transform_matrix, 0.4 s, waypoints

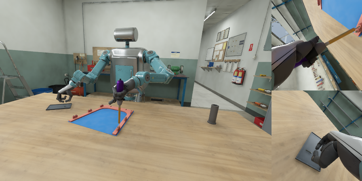R 626 -213 31, 7 5 -100, 64 -77 1, 0, tips 18 37 106, 19 58 108, 7 43 74. L 752 317 179, 88 33 -35, -35 94 1, 0, tips 65 -96 79, 21 -30 76, 5 -27 63. Base. Camera 1187 598 353, -89 -40 -24, -42 91 4
right matrix: 0.763 0.643 0.072 0.626 0.641 -0.766 0.048 -0.213 0.085 0.010 -0.996 0.031; gripper: 0.000; thumb: 0.018 0.037 0.106; index: 0.019 0.058 0.108; middle: 0.007 0.043 0.074
left matrix: -0.330 -0.345 0.879 0.752 -0.110 0.938 0.328 0.317 -0.938 0.012 -0.347 0.179; gripper: 0.000; thumb: 0.065 -0.096 0.079; index: 0.021 -0.030 0.076; middle: 0.005 -0.027 0.063
base: 0.000 0.000 0.000

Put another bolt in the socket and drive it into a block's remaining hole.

right matrix: 0.763 0.643 0.072 0.626 0.641 -0.766 0.048 -0.213 0.086 0.010 -0.996 0.031; thumb: 0.017 0.036 0.106; index: 0.018 0.058 0.107; middle: 0.006 0.043 0.075
left matrix: -0.335 -0.344 0.877 0.751 -0.112 0.939 0.326 0.317 -0.936 0.011 -0.353 0.174; thumb: 0.065 -0.095 0.080; index: 0.022 -0.030 0.067; middle: 0.006 -0.032 0.057
